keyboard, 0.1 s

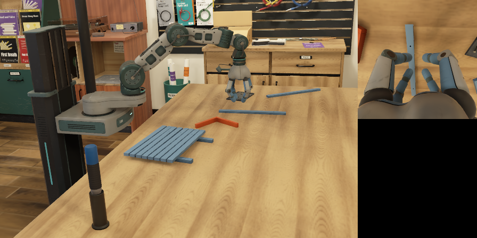R 255 571 1942, 0 100 0, 88 1 48, 42, tips 0 -31 157, 30 0 157, 0 30 157, -30 0 158. Base. Camera 1400, -2 32 95, 100 5 0

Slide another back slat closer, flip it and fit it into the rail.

> d3 f2 s6 z10
